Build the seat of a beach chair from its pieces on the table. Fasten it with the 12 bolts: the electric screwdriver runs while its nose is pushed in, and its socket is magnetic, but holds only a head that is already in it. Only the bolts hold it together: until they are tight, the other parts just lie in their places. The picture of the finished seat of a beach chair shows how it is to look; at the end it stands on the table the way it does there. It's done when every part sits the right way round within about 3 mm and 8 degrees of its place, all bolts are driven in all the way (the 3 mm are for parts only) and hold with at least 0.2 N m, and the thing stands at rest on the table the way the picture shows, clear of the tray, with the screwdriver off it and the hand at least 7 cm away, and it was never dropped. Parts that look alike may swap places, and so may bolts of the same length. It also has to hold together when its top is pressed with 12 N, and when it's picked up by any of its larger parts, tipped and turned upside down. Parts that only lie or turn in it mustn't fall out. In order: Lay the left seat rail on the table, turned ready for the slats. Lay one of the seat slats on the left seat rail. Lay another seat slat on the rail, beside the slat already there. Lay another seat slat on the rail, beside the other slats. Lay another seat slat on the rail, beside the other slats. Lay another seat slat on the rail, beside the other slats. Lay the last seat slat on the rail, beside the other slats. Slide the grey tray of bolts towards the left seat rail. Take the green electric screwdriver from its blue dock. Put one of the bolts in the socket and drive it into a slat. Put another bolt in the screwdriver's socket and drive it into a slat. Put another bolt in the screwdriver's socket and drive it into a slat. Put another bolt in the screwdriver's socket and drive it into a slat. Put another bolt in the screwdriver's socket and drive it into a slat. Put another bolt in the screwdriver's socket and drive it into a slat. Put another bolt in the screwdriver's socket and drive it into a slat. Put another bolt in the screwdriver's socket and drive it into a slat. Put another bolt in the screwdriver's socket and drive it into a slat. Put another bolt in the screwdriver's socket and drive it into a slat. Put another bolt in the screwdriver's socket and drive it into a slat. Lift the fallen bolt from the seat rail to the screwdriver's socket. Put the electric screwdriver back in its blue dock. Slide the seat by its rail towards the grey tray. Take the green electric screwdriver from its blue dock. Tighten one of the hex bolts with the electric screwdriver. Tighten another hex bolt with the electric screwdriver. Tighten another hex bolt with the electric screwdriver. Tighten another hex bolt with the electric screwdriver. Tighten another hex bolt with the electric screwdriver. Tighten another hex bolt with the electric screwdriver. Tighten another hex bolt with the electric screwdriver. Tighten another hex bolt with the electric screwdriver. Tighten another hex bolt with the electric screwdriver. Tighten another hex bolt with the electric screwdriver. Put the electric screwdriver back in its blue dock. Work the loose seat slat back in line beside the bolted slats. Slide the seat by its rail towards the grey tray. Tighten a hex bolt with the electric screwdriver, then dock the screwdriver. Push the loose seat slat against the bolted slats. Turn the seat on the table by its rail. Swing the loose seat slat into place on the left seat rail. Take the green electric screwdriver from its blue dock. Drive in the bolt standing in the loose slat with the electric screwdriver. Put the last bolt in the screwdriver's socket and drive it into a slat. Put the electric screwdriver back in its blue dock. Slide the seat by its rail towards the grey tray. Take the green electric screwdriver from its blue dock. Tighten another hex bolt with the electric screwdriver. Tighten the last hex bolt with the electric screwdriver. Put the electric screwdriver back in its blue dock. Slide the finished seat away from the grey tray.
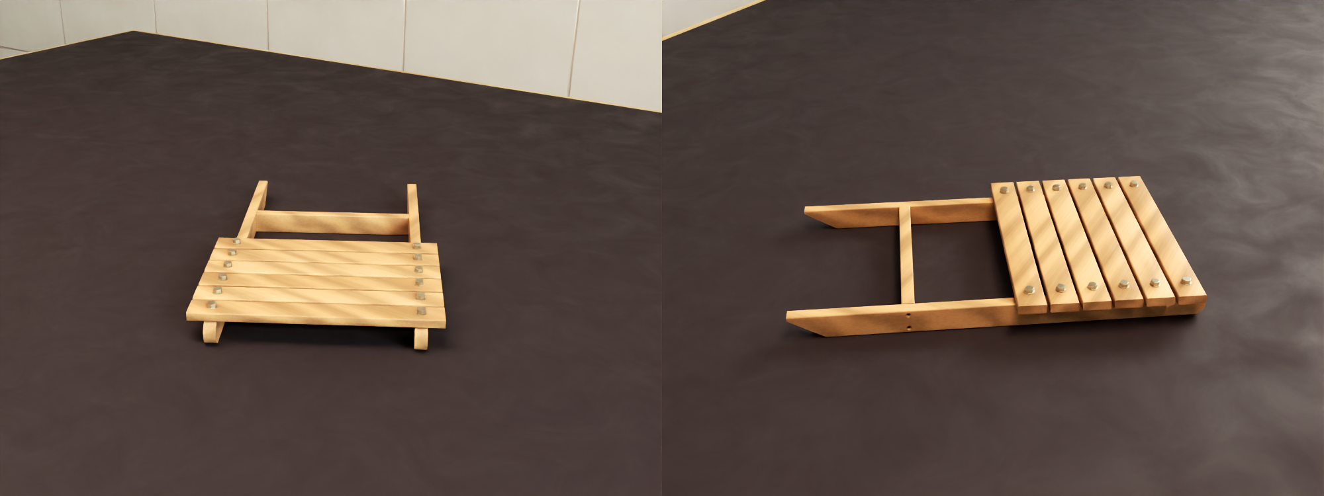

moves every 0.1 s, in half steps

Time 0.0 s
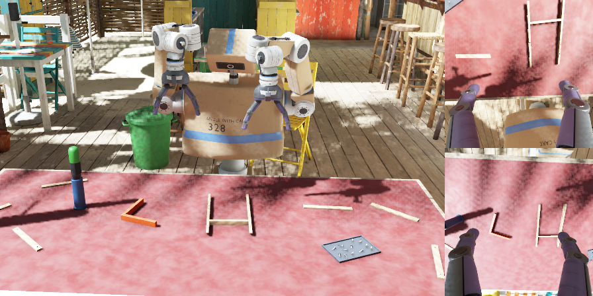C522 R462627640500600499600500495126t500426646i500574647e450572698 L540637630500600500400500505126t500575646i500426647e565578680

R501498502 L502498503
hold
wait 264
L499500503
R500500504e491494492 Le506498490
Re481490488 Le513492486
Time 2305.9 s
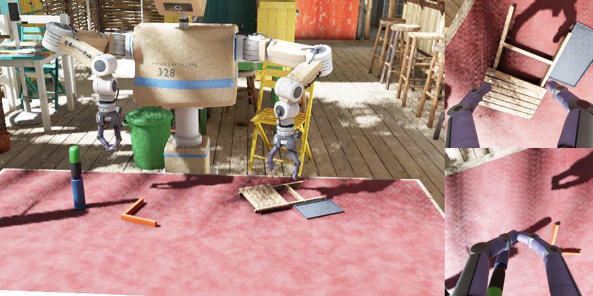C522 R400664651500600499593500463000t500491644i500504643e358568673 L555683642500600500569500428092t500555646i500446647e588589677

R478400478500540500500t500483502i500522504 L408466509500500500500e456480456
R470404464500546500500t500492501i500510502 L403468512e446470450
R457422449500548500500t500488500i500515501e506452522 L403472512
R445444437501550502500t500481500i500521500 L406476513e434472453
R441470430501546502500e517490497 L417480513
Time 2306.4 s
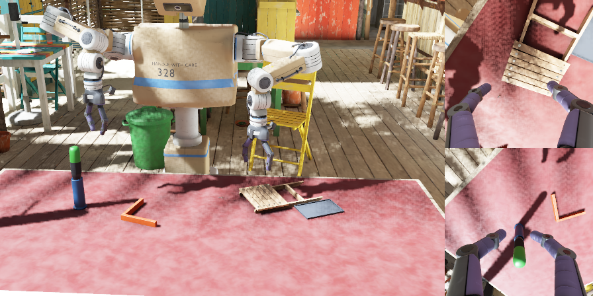C522 R391643641500600499571500429046t500468646i500530647e356557679 L531676645500600500569500428092t500555646i500446647e574583665

R439488427500544500500 L428480512
R443502434498534501500 L445484509
R451510447498526501500 L463492508
R465510460497516502500 L480492505
R478514474499510503500
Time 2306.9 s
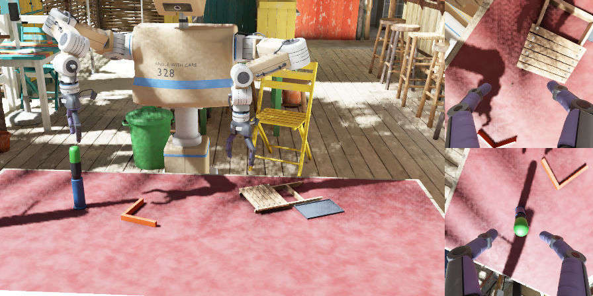C522 R377643625500600500548500412069t500457646i500542647e360559675 L518673646500600500569500428092t500555646i500446647e564580660

R490510487 L499496503
R496504498498502501500
hold
R500498504
hold
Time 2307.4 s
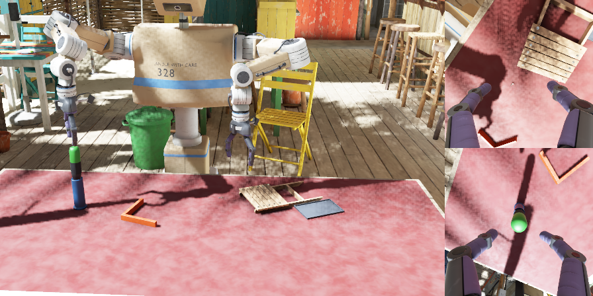C522 R376645623500600500546500411069t500457646i500542647e361560674 L517673646500600500569500428092t500555646i500446647e564580660

hold
hold
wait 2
R502506503
R505532504
R505558504
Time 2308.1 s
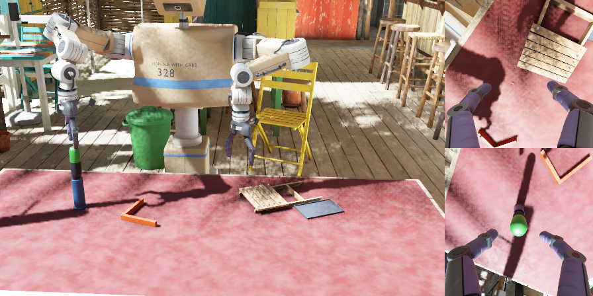C522 R377649623499600500546500411069t500457646i500542647e361562673 L517673646500600500569500428092t500555646i500446647e564580660

R503576505
R503580505t500501500i500498500
R501578506t500508499i500488499
R500568504t500515498i500479497
R499550503t500522495i500469492
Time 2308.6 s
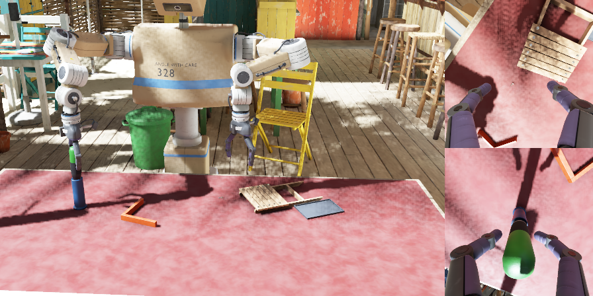C522 R377669623499600500546500411045t500468645i500529645e360574670 L517673646500600500569500428092t500555646i500446647e564580660

R499532503t500522495i500471492
R499514505t500494502i500510503
Rt500489503i500517505
Rt500488503i500519505
Rt500495501i500509502
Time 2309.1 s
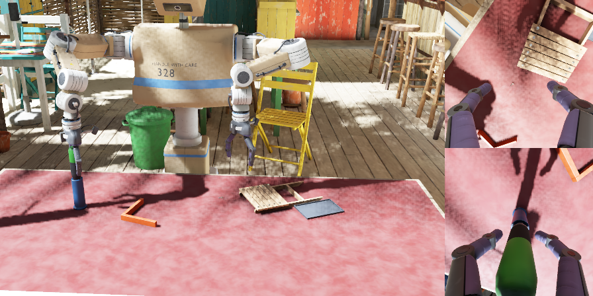C522 R376672623499600500546500411056t500464646i500537647e360577669 L517673646500600500569500428092t500555646i500446647e564580660

R501496502t500499500i500501500
Rt500502500
R501498502t500504499i500495498
R497504499t500511498i500484497
R495508499t500517496i500476494
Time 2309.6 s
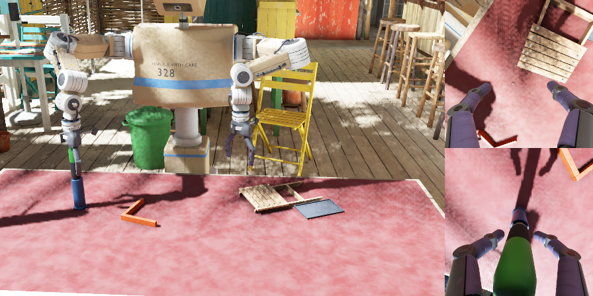C522 R376673623499600500546500411041t500471645i500528645e360578669 L517673646500600500569500428092t500555646i500446647e564580660

R495510499t500522494i500470491
R498508501t500496502i500505502
R499506503t500494502i500508503
R498508501t500493502i500509503
Rt500497501
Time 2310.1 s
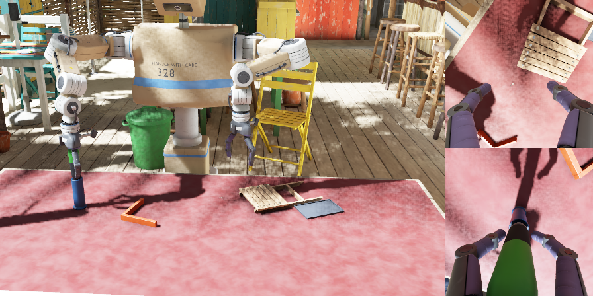C522 R376675622499600500546500411042t500470646i500529647e361579669 L517673646500600500569500428092t500555646i500446647e564580660

Ri500501500
Rt500501500i500499500
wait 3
R502496503
hold
R502496503
R503496505
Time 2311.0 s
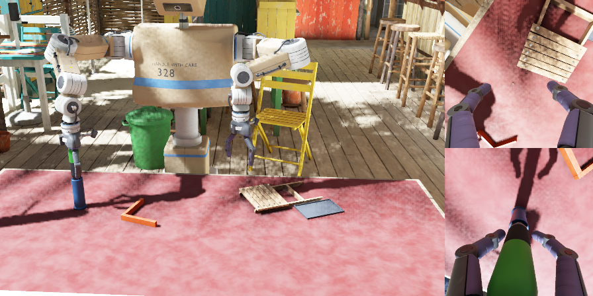C522 R376675622499600500546500411043t500470646i500529647e360579669 L517673646500600500569500428092t500555646i500446647e564580660

hold
R500498504
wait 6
Rt500502499i500497499
R502500503t500502500i500499500
Rt500505500i500495500
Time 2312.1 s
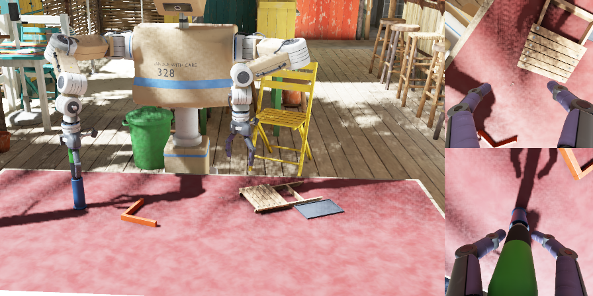C522 R376675622499600500546500411040t500471646i500528646e360579669 L517673646500600500569500428092t500555646i500446647e564580660

Ri500495500
R499500503t500505500i500495500
Rt500501500i500495500
Rt500502500i500498500
Rt500512496i500483494
Rt500523491i500469486
Rt500529487i500461479
hold
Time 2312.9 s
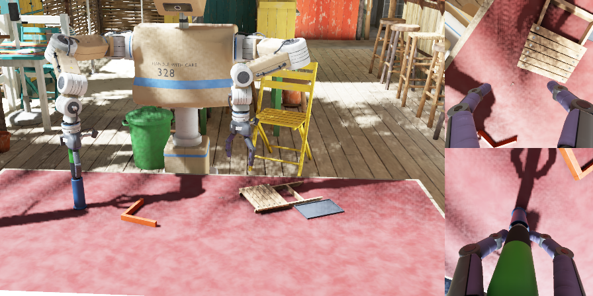C522 R376675623499600500546500411029t500477646i500522646e360580669 L517673646500600500569500428092t500555646i500446647e564580660

Ri500461480
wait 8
R501484502
R501460502
R503434501
R503412501
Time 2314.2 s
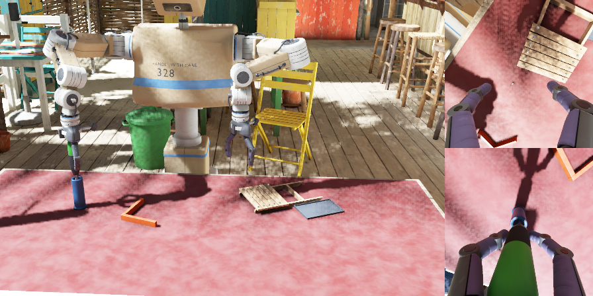C522 R376667622500600499546500411029t500477646i500522646e360576670 L517673646500600500569500428092t500555646i500446647e564580660

R501404502
R501402502
R502410503
R502420503
R501436506
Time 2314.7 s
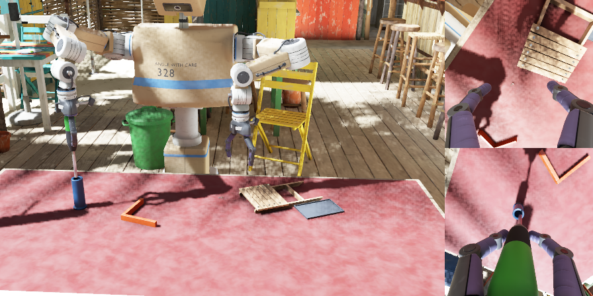C522 R376645622500600499546500411029t500477646i500522646e360564673 L517673646500600500569500428092t500555646i500446647e564580660

R501452506e520468502
R500470504
R500484504
hold
hold
hold
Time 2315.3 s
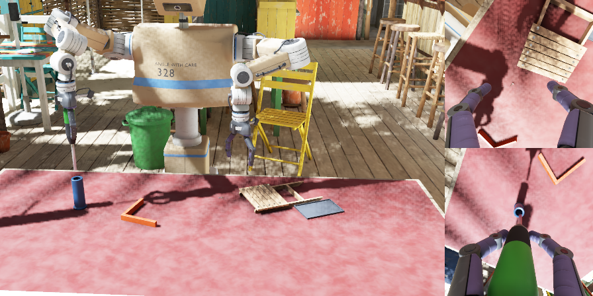C522 R376640623500600500546500411029t500477646i500522646e362559674 L517673646500600500569500428092t500555646i500446647e564580660

hold
hold
hold
hold
hold
hold
hold
hold
hold
hold
hold
hold
hold
hold
hold
hold
hold
hold
hold
hold
hold
hold
hold
hold
hold
hold
hold
hold
hold
hold
hold
hold
hold
hold
Ri500461479
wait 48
R502504503503500501500
R503528501505500501500
R503550501508500502500
R501566502
R500570504
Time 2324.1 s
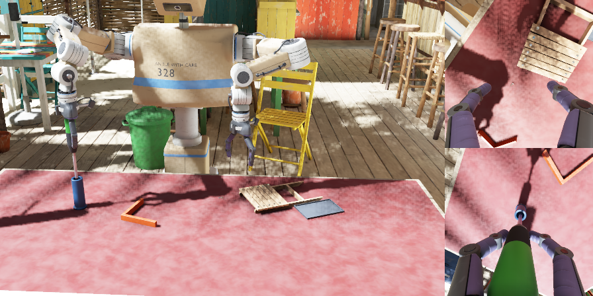C522 R376650622499600504546505411029t500477646i500522646e364565670 L517673646500600500569500428092t500555646i500446647e564580660

R500570504
R500570504
R502566503
R504556502
R503542501
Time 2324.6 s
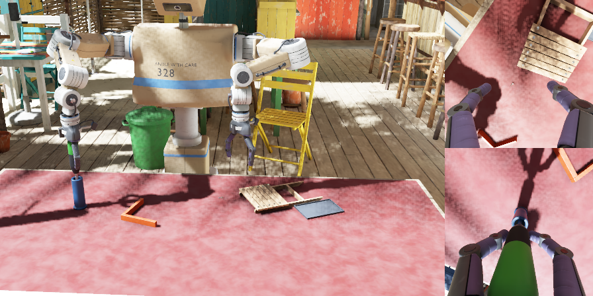C522 R376669622499600504546505411029t500477646i500522646e364577667 L517673646500600500569500428092t500555646i500446647e564580660

R501526502
R502510503
hold
R500494504
hold
hold
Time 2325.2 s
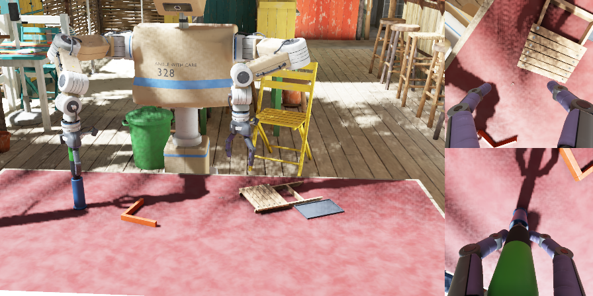C522 R376673622498600504546504411029t500477646i500522646e364579667 L517673646500600500569500428092t500555646i500446647e564580660

R501498502
R499502503
R500504504
R500504504
R500502504
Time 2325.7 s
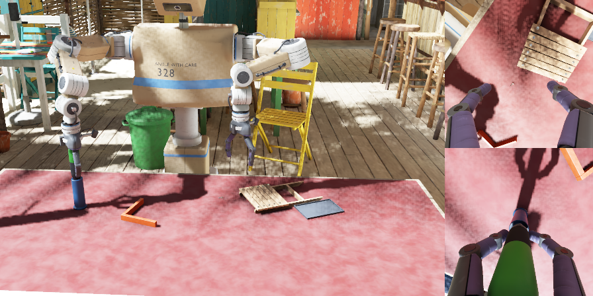C522 R376675622498600504546504411029t500476646i500522646e364580667 L517673646500600500569500428092t500555646i500446647e564580660

R500502504
R499502503
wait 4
R499502503t500520492i500471487
Rt500506498i500491497
Rt500499500i500501500
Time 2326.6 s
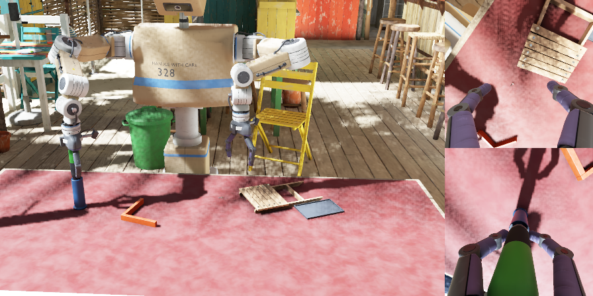C522 R376675622498600504545504411030t500475646i500522646e364581667 L518673646500600500569500428092t500555646i500446647e564580660

Rt500497500i500503500
Rt500495500i500506500
Rt500493500i500508500
Rt500494500
Rt500498500i500504500
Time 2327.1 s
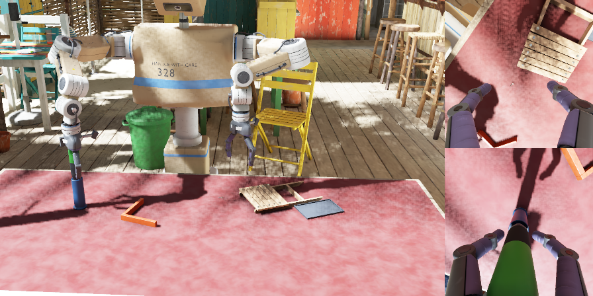C522 R376675622498600504545504411047t500467646i500530646e364581667 L517673646500600500569500428092t500555646i500446647e564580660

Ri500501500
R499498505496500500500
R499496505492500498500
hold
hold
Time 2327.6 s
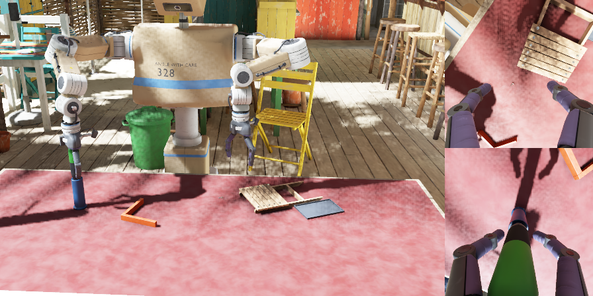C522 R376675622499600500546500411046t500468646i500531646e361580668 L517673646500600500569500428092t500555646i500446647e564580660

hold
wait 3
R500498504t500502500i500497500
R501496506t500505499i500492498
R500496507t500509498i500487497
R500496504t500500501i500501500
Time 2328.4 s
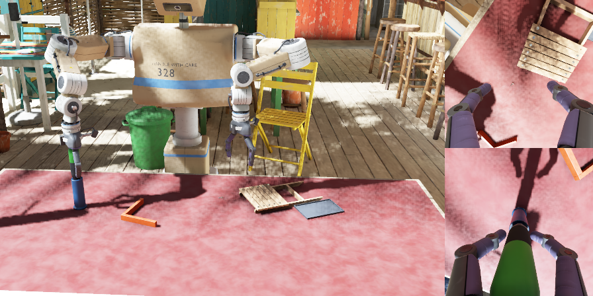C522 R376675623499600500546501411039t500471645i500527646e360580669 L517673646500600500569500428092t500555646i500446647e564580660

Rt500498501
R500498504i500505502
R500500504
Rt500499500i500501500
hold
Ri500499500
hold
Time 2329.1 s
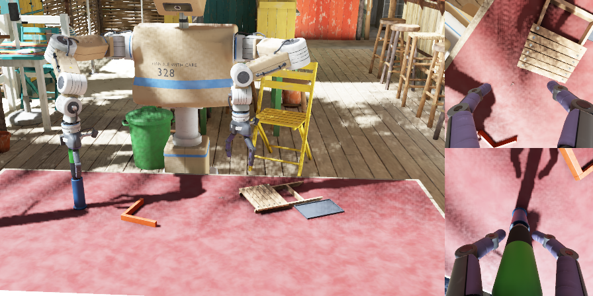C522 R376675623499600500546500411042t500470646i500529647e360580669 L517673646500600500569500428092t500555646i500446647e564580660

hold
R499502503
hold
R500502504
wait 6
R499498503
R499496503
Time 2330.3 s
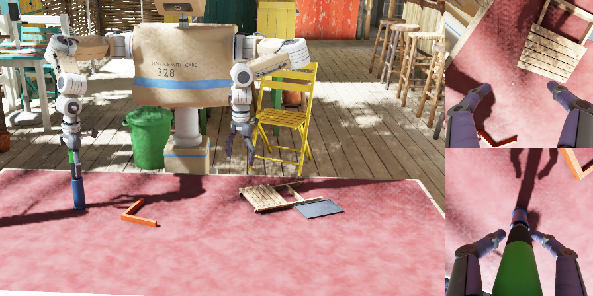C522 R376675623499600500545500411042t500470646i500529647e360580669 L517673646500600500569500428092t500555646i500446647e564580660

hold
R501498502
hold
R501500502
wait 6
Rt500501500i500497500
R500502504i500499500
Rt500505500i500494500
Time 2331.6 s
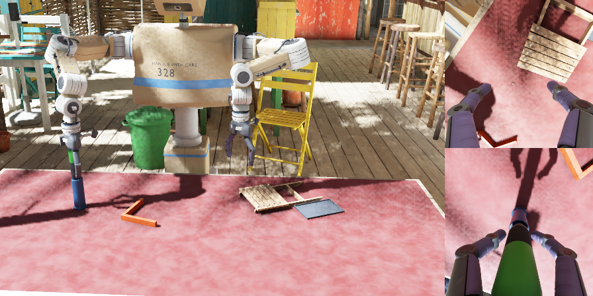C522 R376675622499600500546500411040t500471646i500527647e360580669 L517673646500600500569500428092t500555646i500446647e564580660

hold
R499502503t500505500i500495500
Rt500505500i500499500
Rt500506498i500490497
Rt500516494i500475490
Rt500525489i500461481
Rt500527488i500460479
Rt500527488i500460479
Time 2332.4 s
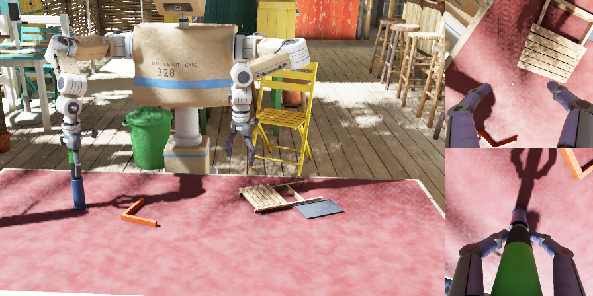C522 R376675622499600500546500411031t500476646i500523647e360581668 L518673646500600500569500428092t500555646i500446647e564580660

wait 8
Rt500516495i500476491
Rt500501500i500497500
Rt500498500i500502500
Rt500496500i500504500
Rt500496499i500504499
Rt500497500
Rt500499500i500503500
Rt500499500
Rt500499500
hold
hold
hold
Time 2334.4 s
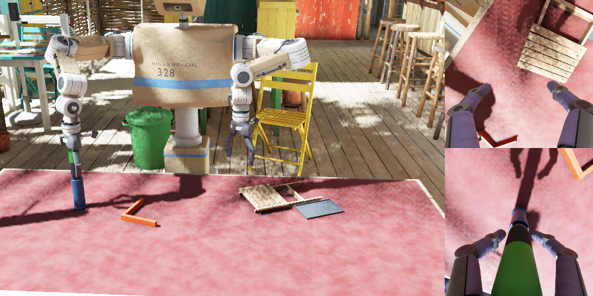C522 R376675622499600500546500411041t500471646i500529647e360581668 L517673646500600500569500428092t500555646i500446647e564580660

hold
hold
hold
R500500504
R500498504
R499496503
hold
R499500503
hold
R499500503
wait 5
Ri500499500
Rt500503500i500494499
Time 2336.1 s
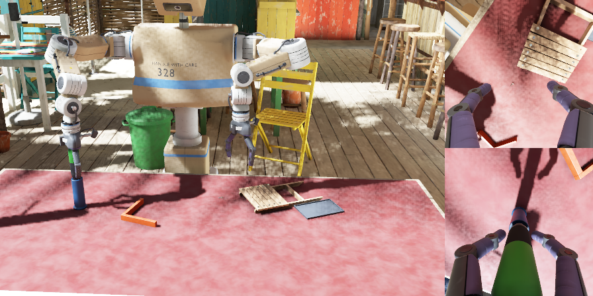C522 R376675622499600500546500411041t500471646i500529647e360580668 L517673646500600500569500428092t500555646i500446647e564580660

R501502502t500507499i500488497
Rt500516496i500477492
R500502504t500524491i500466485
Rt500526489i500464482
Rt500526489i500463481
Rt500526489
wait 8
R499494503
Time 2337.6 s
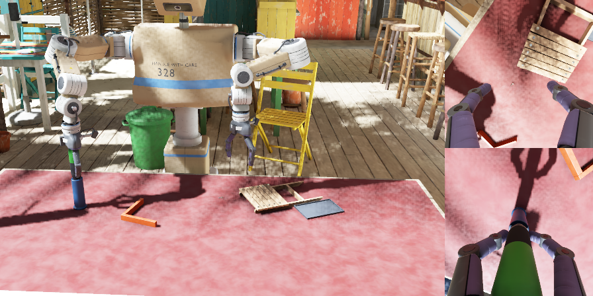C522 R376675622499600500546500411029t500476645i500522645e360581668 L517673646500600500569500428092t500555646i500446647e564580660

R499472503
R499444503
R502418503
R502408503
R502404503
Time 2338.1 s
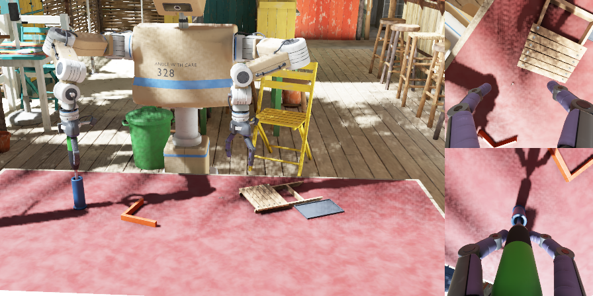C522 R376662622499600500546500411029t500476645i500522645e359573671 L517673646500600500569500428092t500555646i500446647e564580660

R503408501500500500500
R503416501i500463481e520450507
R501430502e523452508
R500446504
R500462504
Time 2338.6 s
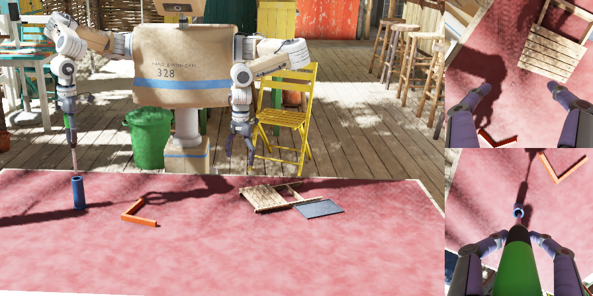C522 R376643622500600499546500411029t500476645i500522645e361561674 L517673646500600500569500428092t500555646i500446647e564580660

R502480503
hold
hold
R500496504
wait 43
Ri500463482
hold
hold
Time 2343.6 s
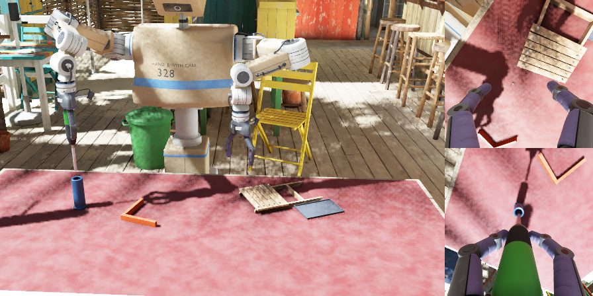C522 R376641622499600500546500411029t500476645i500522646e362560674 L517673646500600500569500428092t500555646i500446647e564580660

Ri500463481
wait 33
Lt500496500i500502500
R511494515500496500500 Lt500486496i500511498
R526492529500490500500 Lt500487496
R544492548500478500500 Li500512493
R558494561500468500500e495476515 Lt500495495i500515485
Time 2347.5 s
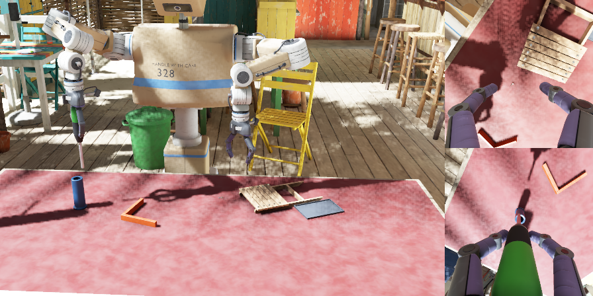C522 R381641627499600500553500415029t500476645i500522646e360559676 L517673646500600500569500428068t500541642i500457644e564580660

R568492569500458500500 Lt500490491i500513486
R573490574500452500500e509470511 Lt500488489i500511491
R573490574502448499500 Li500510497
R572492572503444501500 Li500513500
R573492571503444501500 Lt500498499i500512500
